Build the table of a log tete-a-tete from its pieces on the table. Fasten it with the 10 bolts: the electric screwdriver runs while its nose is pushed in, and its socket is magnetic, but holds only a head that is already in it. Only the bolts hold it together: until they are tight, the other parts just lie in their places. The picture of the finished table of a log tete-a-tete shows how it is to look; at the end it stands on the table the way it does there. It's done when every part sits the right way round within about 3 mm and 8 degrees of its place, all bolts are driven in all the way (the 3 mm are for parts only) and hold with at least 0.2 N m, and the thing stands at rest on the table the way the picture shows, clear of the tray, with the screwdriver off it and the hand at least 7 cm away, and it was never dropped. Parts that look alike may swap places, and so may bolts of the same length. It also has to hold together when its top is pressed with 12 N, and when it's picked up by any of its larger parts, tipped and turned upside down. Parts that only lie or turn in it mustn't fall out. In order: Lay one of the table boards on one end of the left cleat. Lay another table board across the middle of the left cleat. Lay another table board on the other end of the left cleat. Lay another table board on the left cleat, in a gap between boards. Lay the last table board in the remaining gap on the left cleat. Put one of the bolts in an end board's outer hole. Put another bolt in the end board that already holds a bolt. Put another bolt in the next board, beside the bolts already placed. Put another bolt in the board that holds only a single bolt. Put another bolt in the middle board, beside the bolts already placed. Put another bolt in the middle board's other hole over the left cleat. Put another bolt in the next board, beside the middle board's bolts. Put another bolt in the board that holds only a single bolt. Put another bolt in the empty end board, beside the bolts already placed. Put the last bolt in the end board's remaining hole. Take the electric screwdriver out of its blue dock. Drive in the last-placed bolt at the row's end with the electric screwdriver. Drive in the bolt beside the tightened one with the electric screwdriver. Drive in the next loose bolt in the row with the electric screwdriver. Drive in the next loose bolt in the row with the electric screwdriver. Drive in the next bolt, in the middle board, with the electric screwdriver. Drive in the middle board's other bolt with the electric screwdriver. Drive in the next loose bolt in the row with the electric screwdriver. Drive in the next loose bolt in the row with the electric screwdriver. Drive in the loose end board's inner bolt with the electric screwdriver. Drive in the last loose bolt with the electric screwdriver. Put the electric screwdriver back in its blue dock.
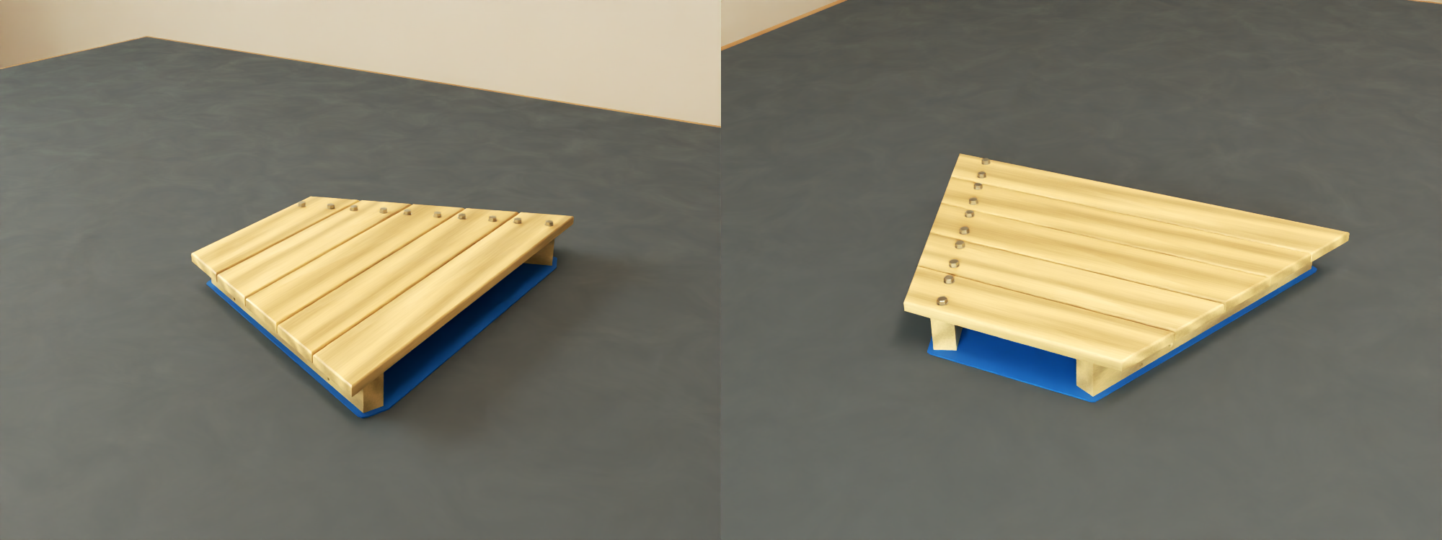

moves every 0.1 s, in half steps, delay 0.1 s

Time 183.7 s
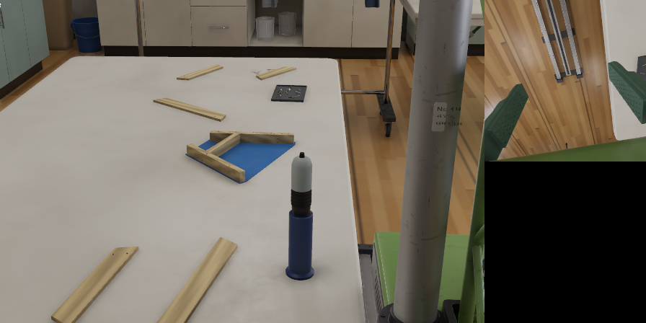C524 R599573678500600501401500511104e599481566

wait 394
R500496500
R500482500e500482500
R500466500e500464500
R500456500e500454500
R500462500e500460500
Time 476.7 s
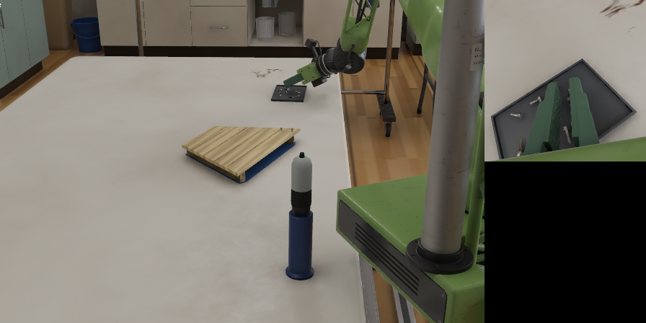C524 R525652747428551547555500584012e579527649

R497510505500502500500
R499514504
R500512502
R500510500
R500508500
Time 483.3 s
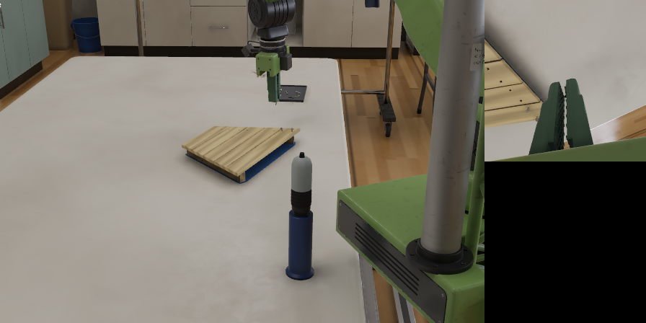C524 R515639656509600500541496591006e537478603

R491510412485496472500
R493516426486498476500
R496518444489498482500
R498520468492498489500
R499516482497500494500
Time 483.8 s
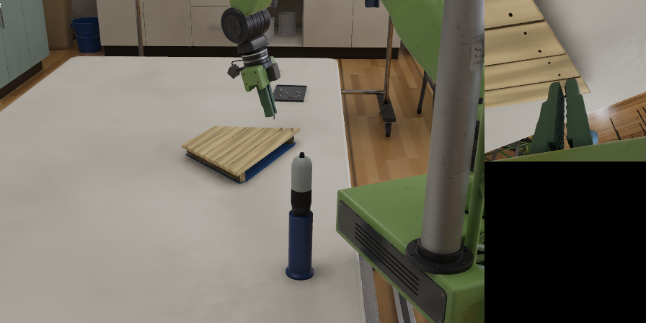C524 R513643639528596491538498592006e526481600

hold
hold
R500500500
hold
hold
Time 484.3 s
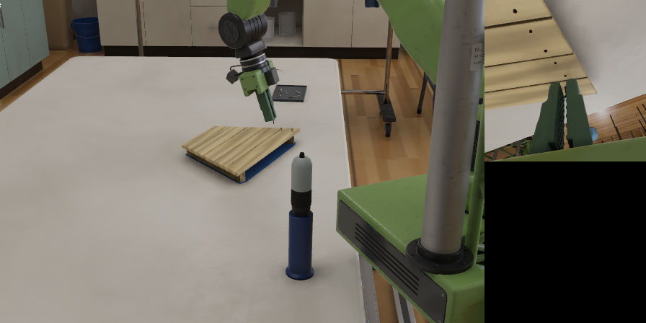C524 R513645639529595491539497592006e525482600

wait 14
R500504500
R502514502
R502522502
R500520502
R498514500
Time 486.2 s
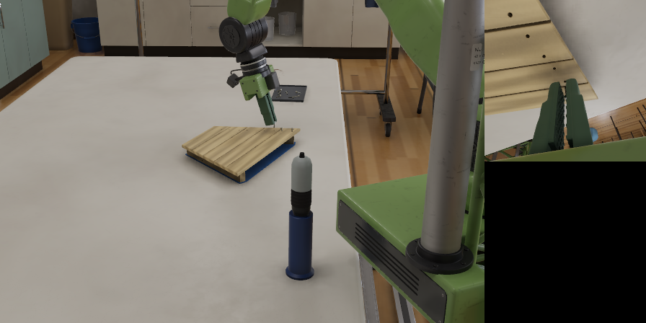C524 R514648639529595491539497592006e525484601

R500510500
R500508500
hold
R500502500
hold
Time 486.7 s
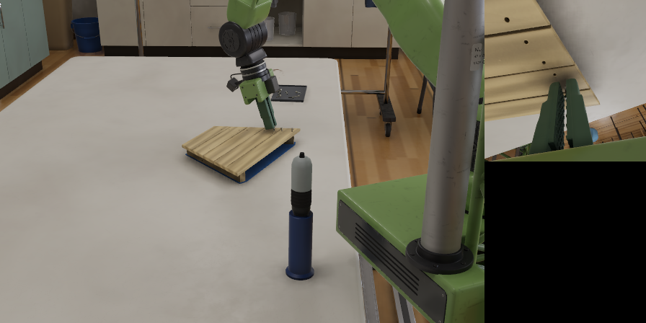C524 R514650639529595491539497592006e524485603

hold
hold
hold
R500500502
hold
R500502500
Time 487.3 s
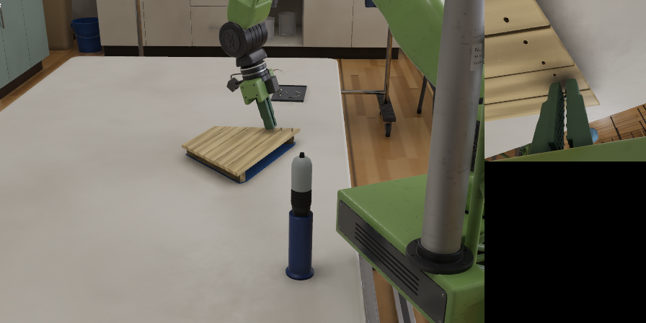C524 R514650639529595491539498592006e524486603

hold
hold
hold
hold
hold
hold
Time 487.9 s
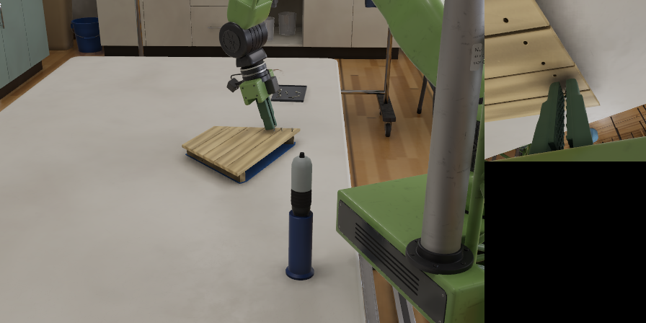C524 R514650639529595491539497592006e524486603

hold
hold
hold
hold
hold
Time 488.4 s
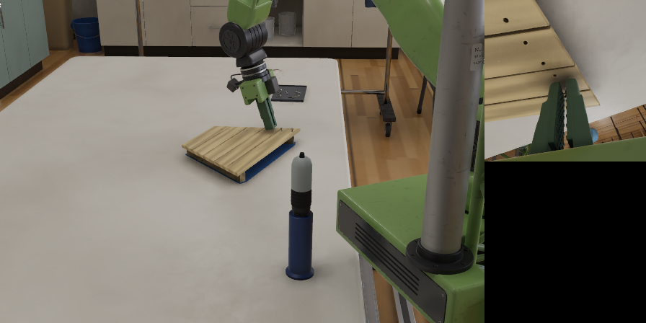C524 R514650639529595491539497592006e524486603

hold
hold
hold
hold
hold
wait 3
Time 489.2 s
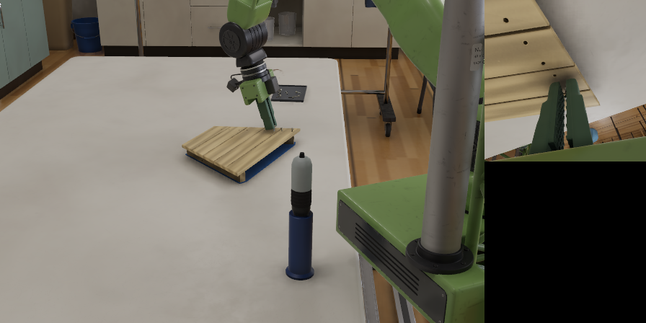C524 R514650639529595491539497592006e524486603

hold
hold
hold
hold
hold
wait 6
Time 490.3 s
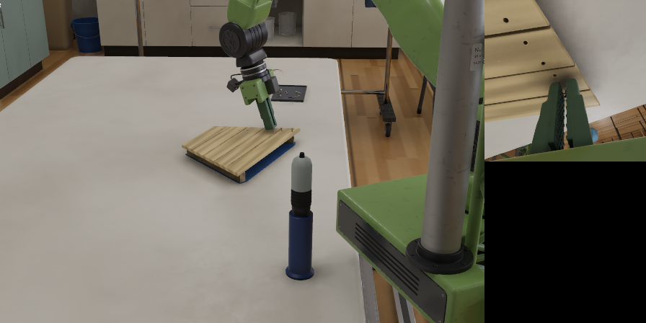C524 R514650639529595491539497592006e524486603

R500500500500500500514
R500500500500500500505
hold
hold
R500498500
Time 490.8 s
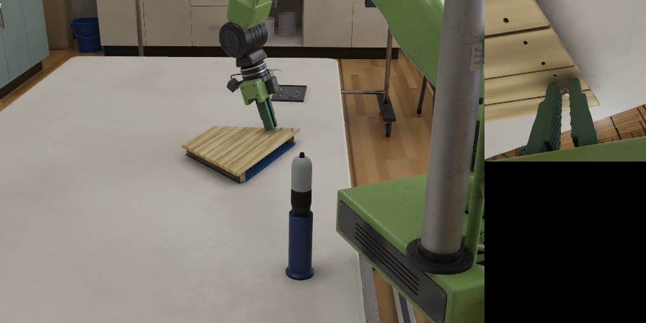C524 R514650639529595491539497592011e524486603

R500490502
R501482506500500502500
R503474518501498508500
R506472533502496514500
R511472553504496522500
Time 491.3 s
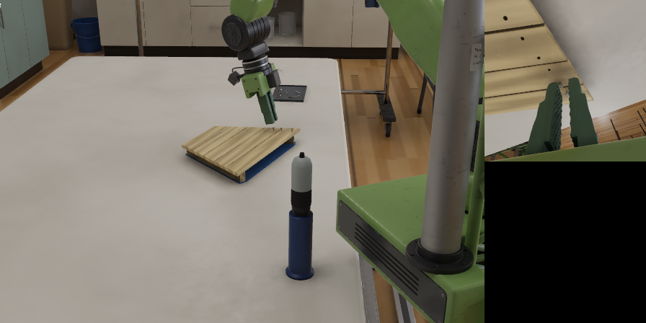C524 R514646642525596492538498593011e526483602

R514478569507494527500
R514486577508494531500
R511492575508494533519
R513494573508494531500
R514494569507494529500
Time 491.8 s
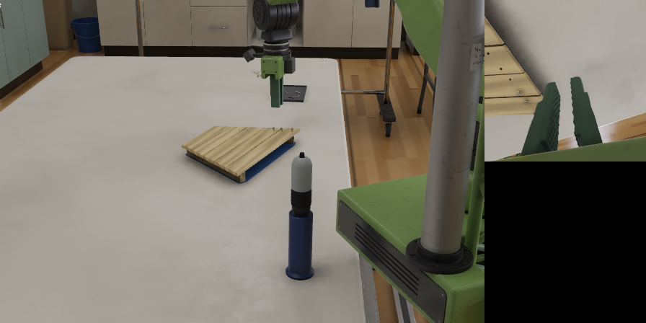C524 R517642660500600498533502594023e541479607

R512496565507494527500
R513498561507494527500
R511498561507496527500
R511500563507496527500
R510498565507494527500
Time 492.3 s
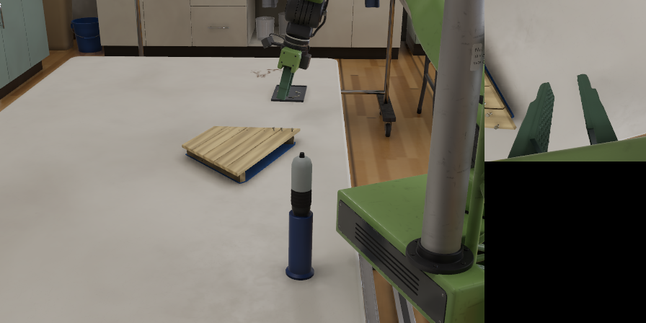C524 R521641677476597503527504596030e555482615

R510498569507494529500
R511498575508494531500
R512500579508494533500
R512502579508492535500
R514506577508492535500
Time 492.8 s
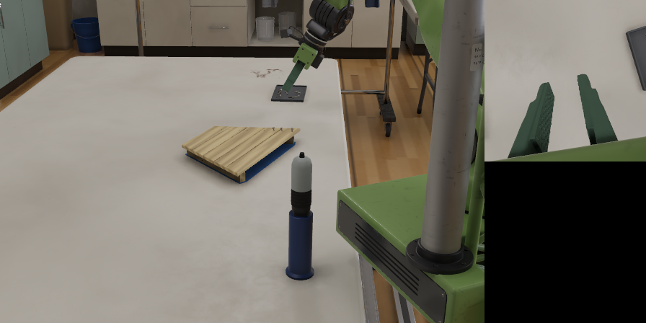C524 R523640696450587506520504598030e568490625

R516508576508494535500
R516508576508494535500
R516510576508494535500
R517512572506494533500
R516520568506494532500
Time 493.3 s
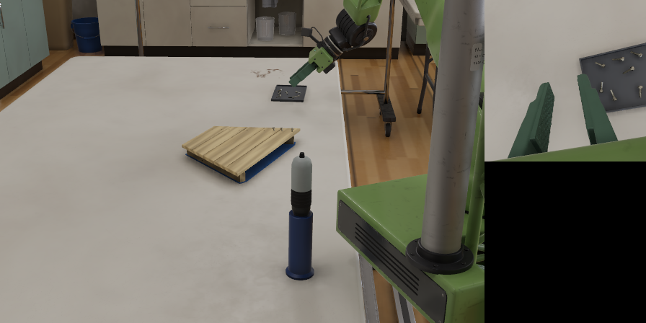C524 R528643718424565508513502599030e583511642

R515528560507494529500
R510536545506496521500
R505534528502498514500
R500528512501498508500
R501520504
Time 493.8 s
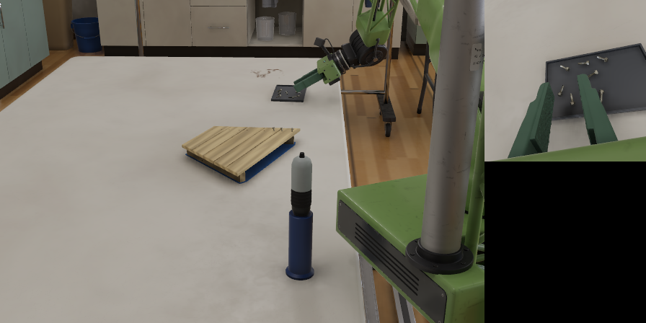C524 R530650729415552507509500600030e588527650

hold
R500502500
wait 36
R500500500500500500482
hold
hold
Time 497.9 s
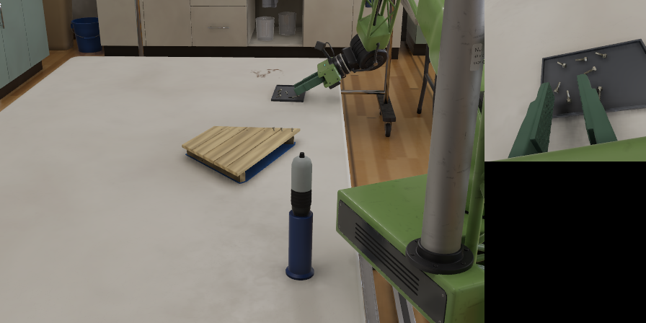C524 R531652729414551507508500600024e589530652

hold
hold
R500504498500498500500
R500510498500494500500
R500514500
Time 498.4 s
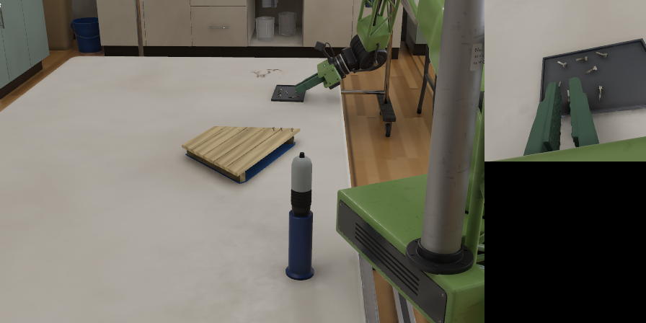C524 R530652729414551506507500600012e589531652

R500514500
R500508500
R500506500
hold
hold
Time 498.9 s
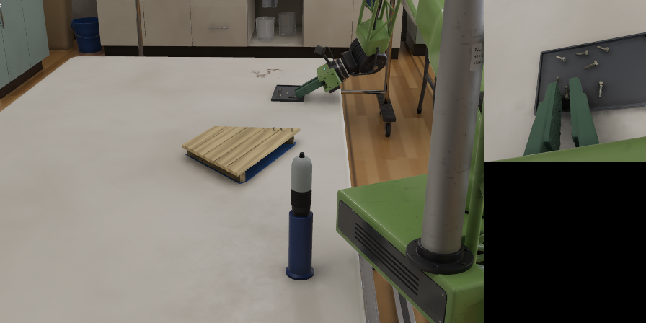C524 R530655729414551505506500600012e589534653

R500500500500500500488
hold
hold
hold
hold
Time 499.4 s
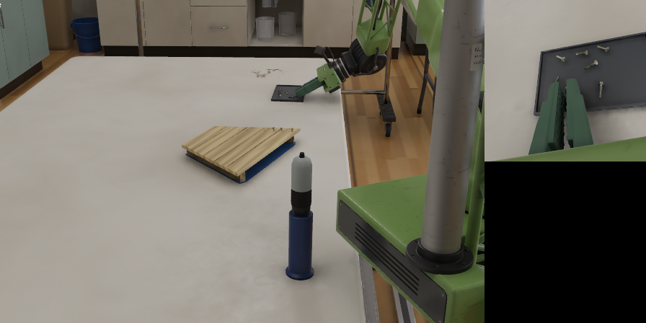C524 R530655729414551505506500600006e589534653

hold
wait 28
R500494500
R500488498
R498478488499500496500
R494470479498502490500
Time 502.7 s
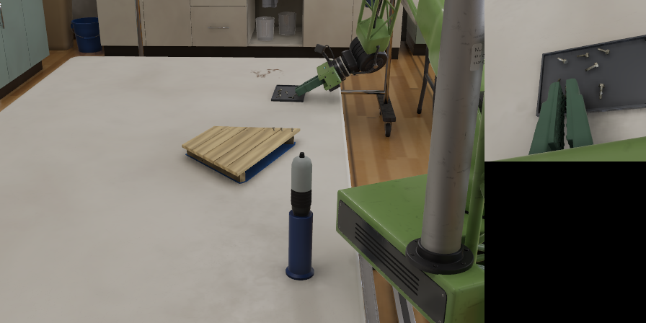C524 R530653728414551505506500600006e589533653

R487466464495504483500
R483470448494504477500
R479476437493504473500
R478480431492506469500
R479484429492506467500
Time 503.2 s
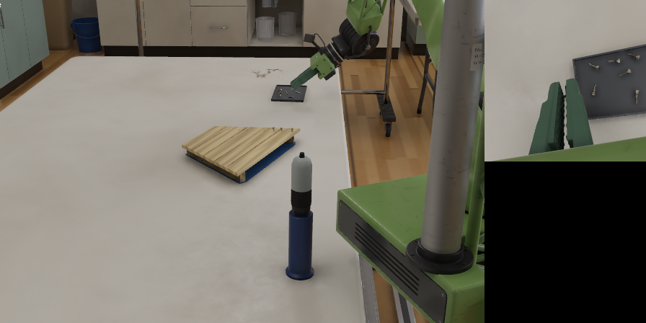C524 R527646716425566506510503599006e583515644

R479486427492506467500
R481488428492506467500
R482486430492506467500
R481488428492506467500
R481492426492506467500
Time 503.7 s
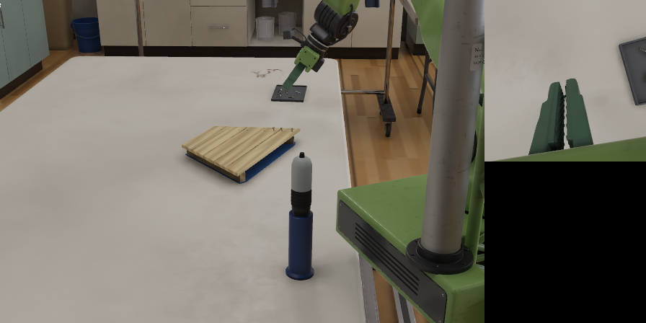C524 R521642695450587504519506598006e567493627

R481494428492506469500
R483494430492506469500
R484496432492506469500
R484496434493506471500
R484498434491504473500
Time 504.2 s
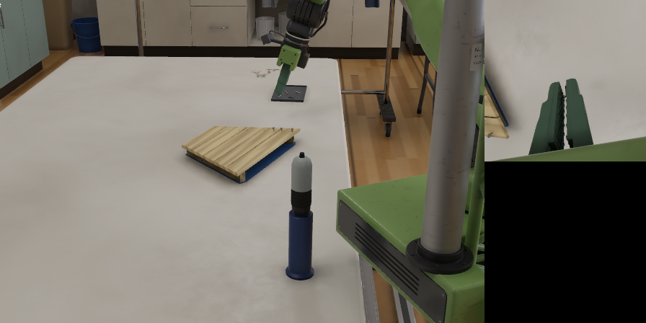C524 R517640678473596502525505597006e556484617

R484498434491504473500
R482498434493506471500
R484500432493506471500
R485502429492506469500
R485502429492506469500
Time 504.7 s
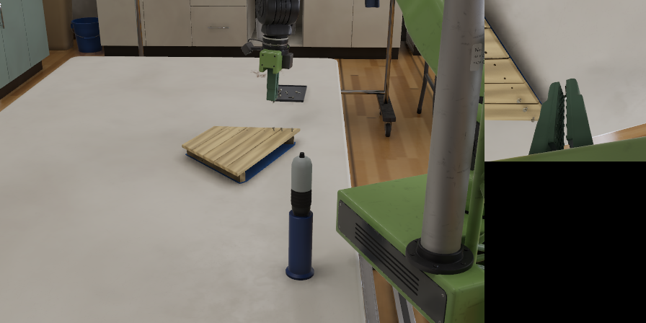C524 R513640661497600496531505595006e543479608

R483504428492506469500
R481510428492506469500
R483516436493506473500
R487518449494504479500
R492518469495504485500
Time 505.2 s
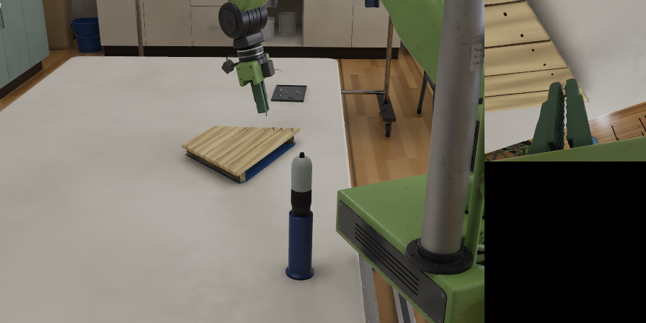C524 R509642643523597490537501593006e528480600

R495516485
R497510494
hold
hold
hold
hold
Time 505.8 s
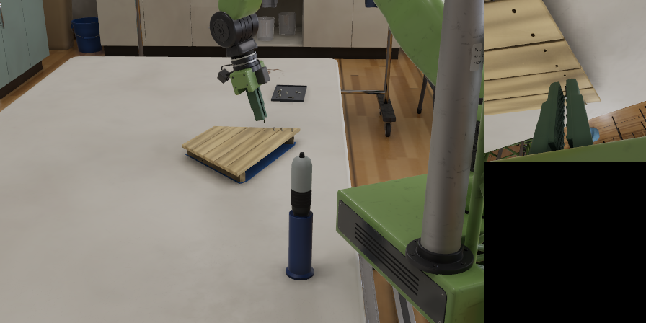C524 R508644640527595488538500592006e523484600

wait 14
R500502500
R500510500
R500520498
R500522498
R498518498
R498512500
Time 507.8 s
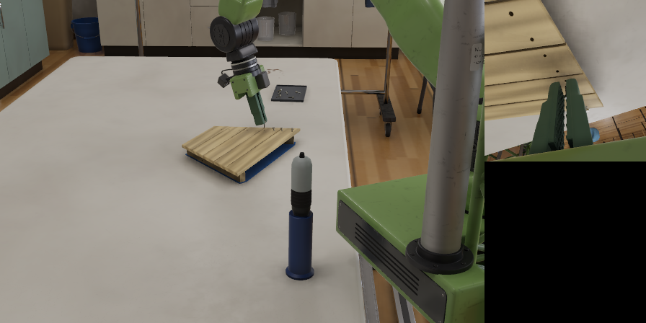C524 R508648639528595488538500592006e522486602

R498510500
hold
R500504500500500500500
R502504500
hold
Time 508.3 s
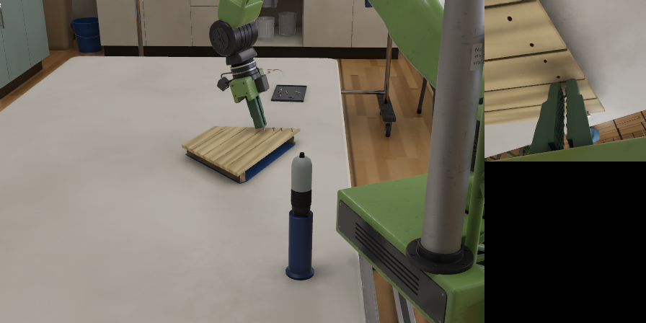C524 R507649639528595488538500592006e521487602

hold
R502504502
hold
hold
hold
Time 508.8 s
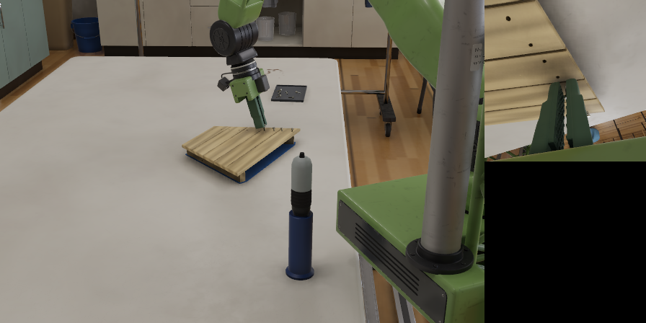C524 R508650640528595488538501592006e521487603

R500502500
hold
hold
hold
hold
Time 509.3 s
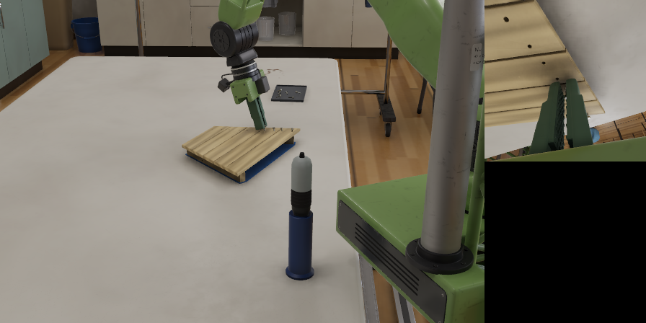C524 R508650640528595488538500592006e521487603

hold
hold
hold
hold
hold
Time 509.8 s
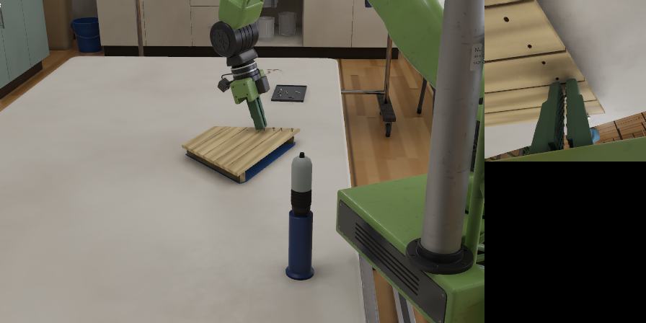C524 R508650640528595488538500592006e521487603

hold
hold
hold
hold
hold
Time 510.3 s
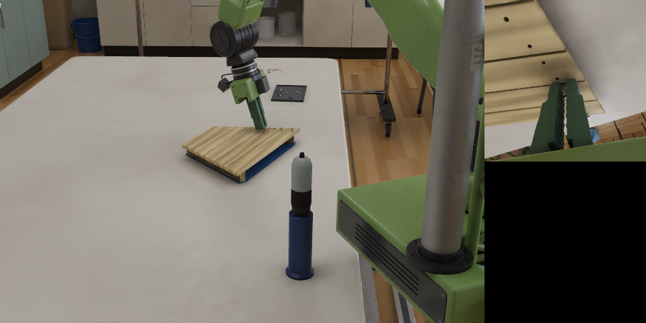C524 R508650640528595488538500592006e521487603

hold
hold
hold
hold
hold
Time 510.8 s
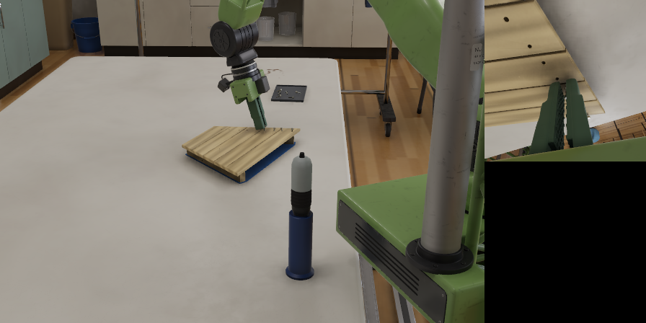C524 R508650640528595488538500592006e521487603

hold
hold
hold
hold
hold
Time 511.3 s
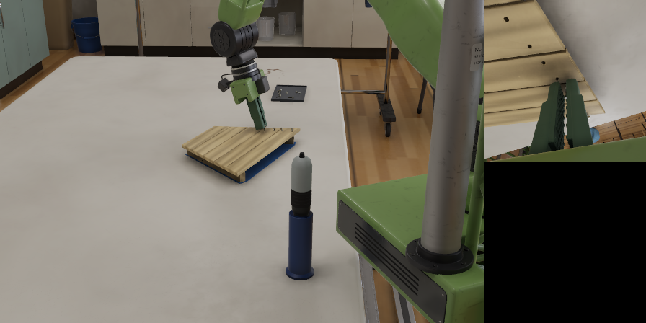C524 R508650640528595488538500592006e521487603

hold
hold
hold
hold
hold
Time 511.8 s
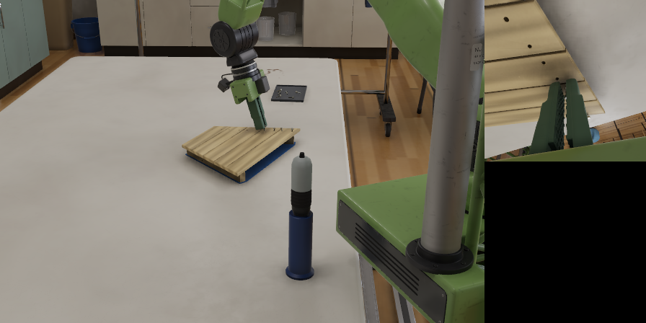C524 R508650640528595488538500592006e521487603

hold
hold
hold
hold
hold
